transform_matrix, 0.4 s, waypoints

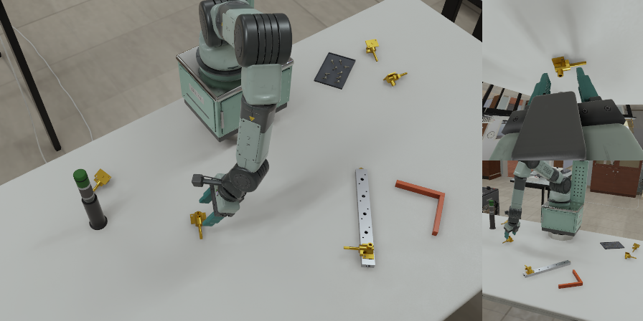R 271 -278 61, -34 -34 -88, 89 -42 -18, 53. Camera 962 -648 1276, -50 35 -79, 57 82 0
matrix: 0.306 0.889 -0.339 0.271 0.839 -0.421 -0.345 -0.278 -0.449 -0.179 -0.875 0.061; gripper: 0.053

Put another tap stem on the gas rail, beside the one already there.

matrix: 0.299 0.891 -0.341 0.270 0.844 -0.414 -0.342 -0.278 -0.446 -0.186 -0.876 0.058
